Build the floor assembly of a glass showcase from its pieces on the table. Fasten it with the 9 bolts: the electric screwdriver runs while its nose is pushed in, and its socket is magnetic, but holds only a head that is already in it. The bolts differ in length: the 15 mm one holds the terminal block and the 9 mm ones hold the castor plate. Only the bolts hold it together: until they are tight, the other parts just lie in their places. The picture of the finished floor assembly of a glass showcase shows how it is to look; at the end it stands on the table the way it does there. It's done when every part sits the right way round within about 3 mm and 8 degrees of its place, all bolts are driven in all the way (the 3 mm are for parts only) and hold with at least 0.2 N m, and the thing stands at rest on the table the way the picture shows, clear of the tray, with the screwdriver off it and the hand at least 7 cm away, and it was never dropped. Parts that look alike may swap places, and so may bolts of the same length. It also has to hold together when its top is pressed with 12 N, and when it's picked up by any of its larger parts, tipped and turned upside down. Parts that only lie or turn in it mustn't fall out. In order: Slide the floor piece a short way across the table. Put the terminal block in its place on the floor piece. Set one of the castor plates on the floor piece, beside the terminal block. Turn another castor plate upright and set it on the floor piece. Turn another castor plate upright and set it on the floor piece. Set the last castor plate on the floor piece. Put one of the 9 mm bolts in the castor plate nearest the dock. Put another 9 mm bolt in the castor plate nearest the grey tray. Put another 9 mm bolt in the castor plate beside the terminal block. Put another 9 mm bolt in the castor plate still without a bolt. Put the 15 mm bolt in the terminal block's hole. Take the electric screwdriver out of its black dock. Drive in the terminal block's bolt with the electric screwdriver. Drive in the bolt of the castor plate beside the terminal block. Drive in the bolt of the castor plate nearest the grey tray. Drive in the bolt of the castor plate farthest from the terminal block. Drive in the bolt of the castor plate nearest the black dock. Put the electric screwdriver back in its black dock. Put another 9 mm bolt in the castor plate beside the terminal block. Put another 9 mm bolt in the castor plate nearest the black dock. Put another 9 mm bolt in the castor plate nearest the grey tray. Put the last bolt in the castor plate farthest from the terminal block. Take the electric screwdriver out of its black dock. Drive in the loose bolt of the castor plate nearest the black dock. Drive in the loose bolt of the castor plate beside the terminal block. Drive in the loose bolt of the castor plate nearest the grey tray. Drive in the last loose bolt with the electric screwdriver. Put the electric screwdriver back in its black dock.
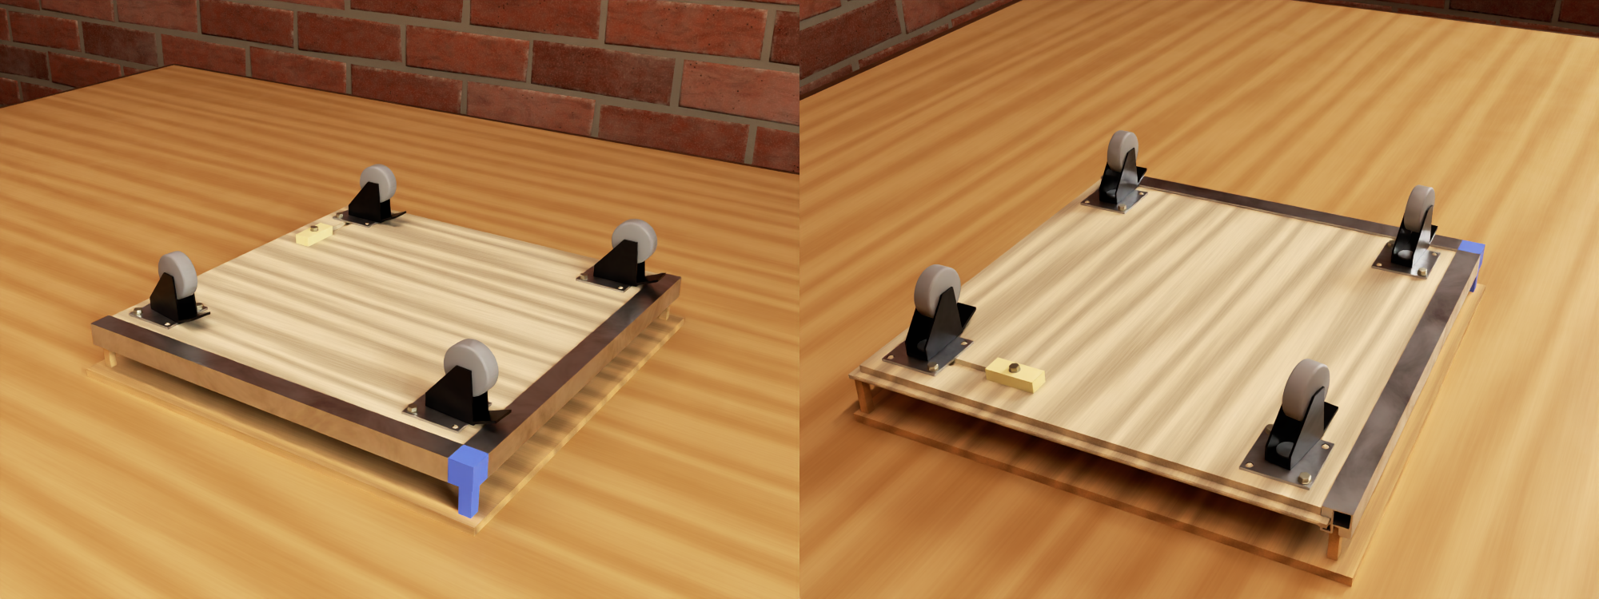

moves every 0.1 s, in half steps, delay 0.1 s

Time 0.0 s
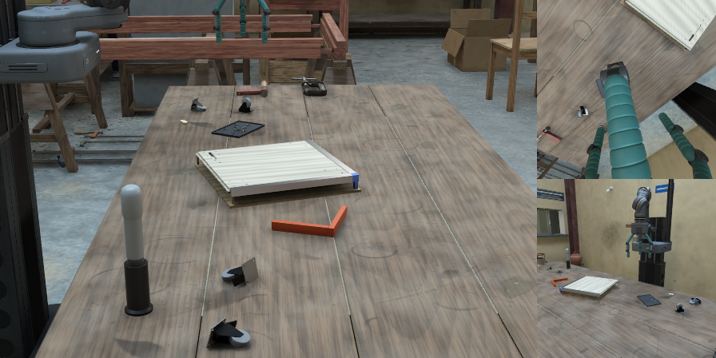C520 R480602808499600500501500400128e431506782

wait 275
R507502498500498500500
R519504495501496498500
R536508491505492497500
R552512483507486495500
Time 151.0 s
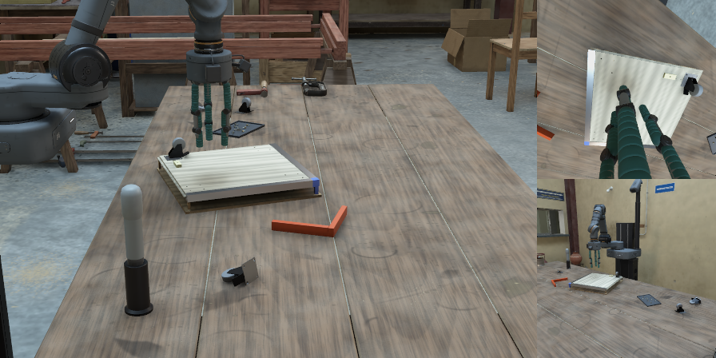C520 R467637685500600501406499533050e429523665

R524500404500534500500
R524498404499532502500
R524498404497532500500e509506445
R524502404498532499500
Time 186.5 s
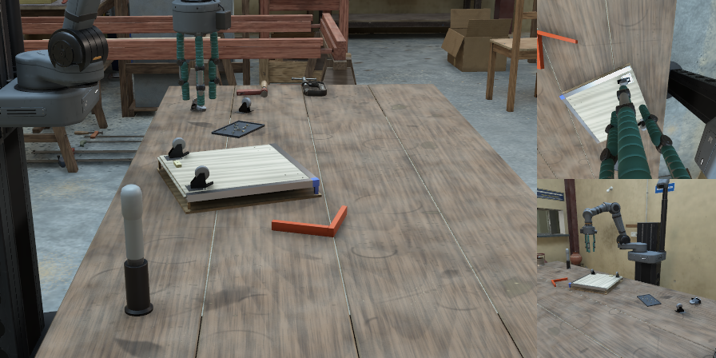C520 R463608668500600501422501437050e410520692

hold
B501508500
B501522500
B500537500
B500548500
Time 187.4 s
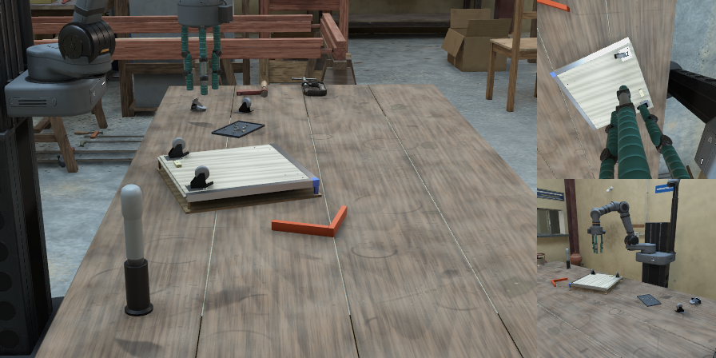C520 R462608695500600501422501437050e410520718

B501518500
hold
hold
hold
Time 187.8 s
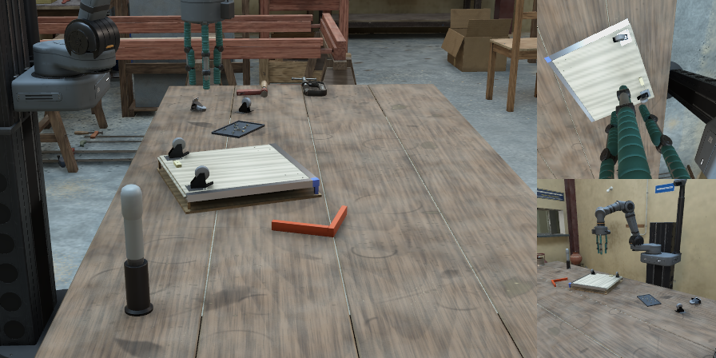C520 R462607705500600500422500437050e410520728

hold
hold
hold
hold
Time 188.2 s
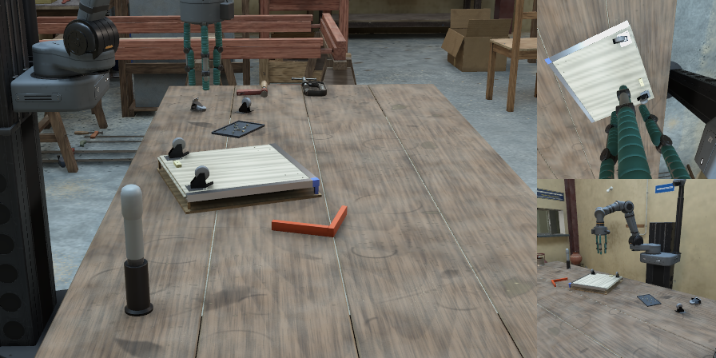C520 R462608704500600501422501437050e410520728

hold
hold
hold
R499500502500500500506
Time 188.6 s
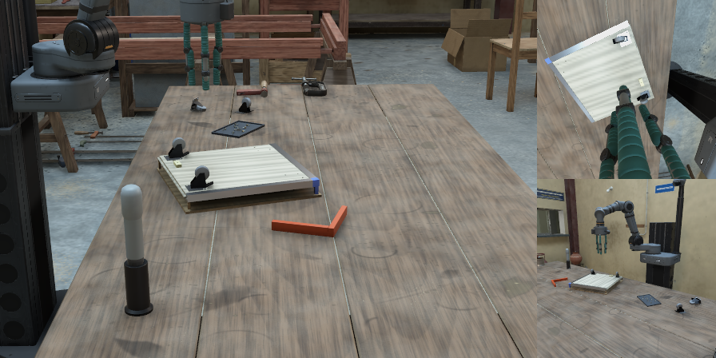C520 R462608704500600501422501437050e410520728

R500502510500498500500
R499504523500496500500
R500506538500494500500
R497510554500490500500
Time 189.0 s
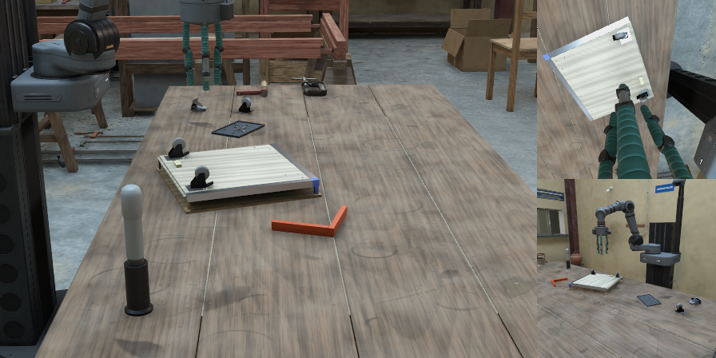C520 R462608707500600501424501435056e409520729

R495512573502488501500
R493514585500486503500
R494516590500484503500
R491514593502484501500
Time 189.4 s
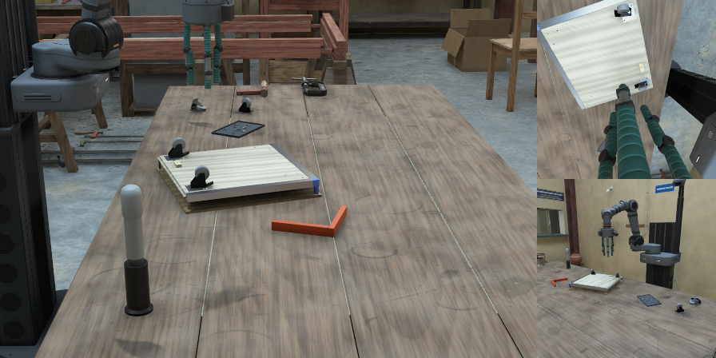C520 R461611724499600501430500428056e407518736

R491514593502484501500
R491516593502484501500
R491518596503484503500
R491518596503484503500
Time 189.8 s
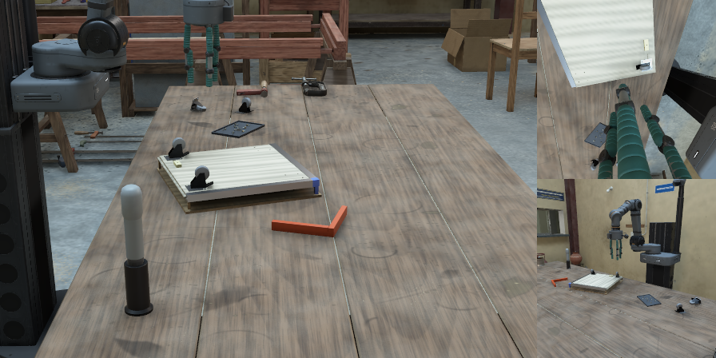C520 R458615745498600501440499420056e405518744

R494520596502484501500
R493520597502484501500
R491518596502484501500
R492516592503484500500
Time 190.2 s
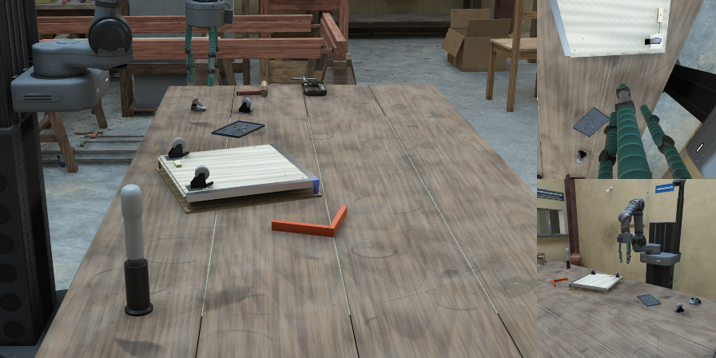C520 R457619766496600501450499413056e408517753

R491516593504484501500
R490516595503484503500
R493516597502484501500
R492516599503484500500
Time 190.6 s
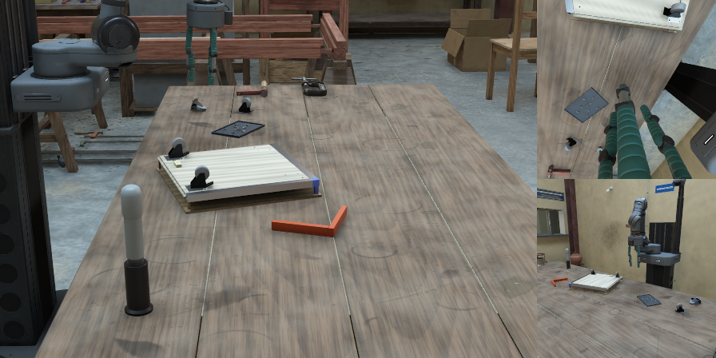C520 R454623787495600501461499408056e412518763

R493518597503484500500
R493518595504484501500
R494516596504484501500
R491516596503484500500
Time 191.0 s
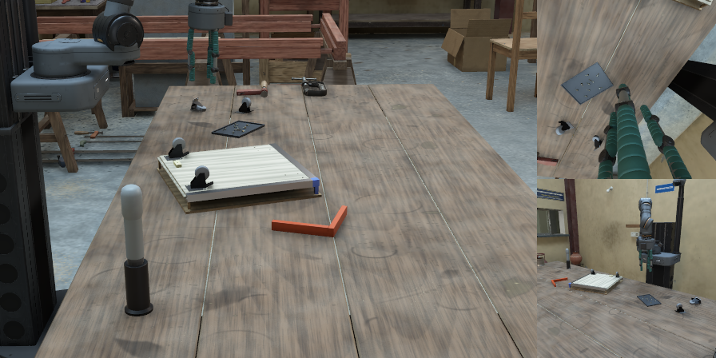C520 R453627808494600502473500404056e417520776

R489516596503484500500
R489516596503482500500
R491516596503484500500
R493516595504484501500
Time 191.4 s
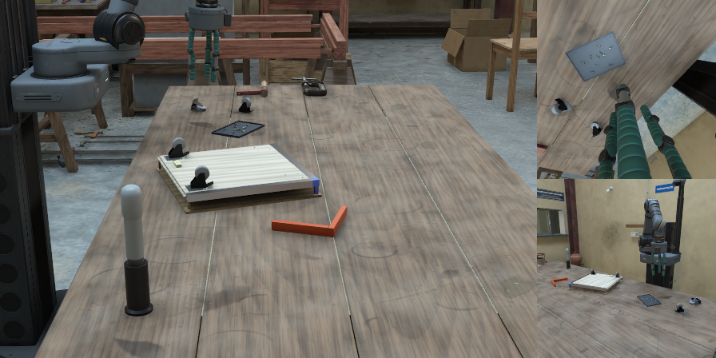C520 R450630830493600502486501401056e421523791

R493518595504484501500
R493520595503484500500
R490520595503484500500
R489520596503484500500
